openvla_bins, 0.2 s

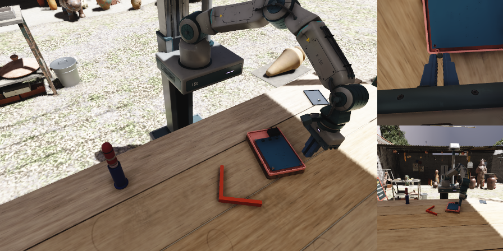R 397 88 771, -14 73 67, -23 -68 69, 8. Base. Camera 688, -2 -72 -69

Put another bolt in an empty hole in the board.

125 140 130 127 128 134 0 128 128 128
